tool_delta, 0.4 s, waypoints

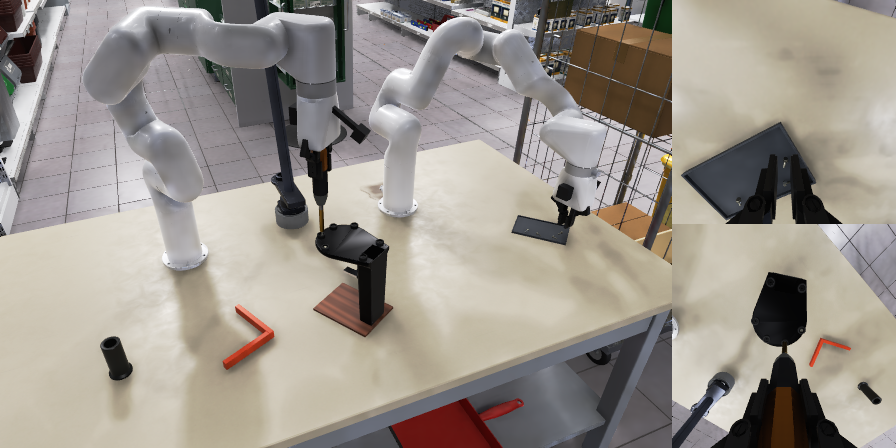R -46 475 942, -1 100 0, -45 0 -89, 30. L 633 804 1215, -1 100 0, 56 0 -83, 13. Camera 856, -1 55 83, 100 3 0

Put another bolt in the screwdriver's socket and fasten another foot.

R499498498500500500490 L500500500
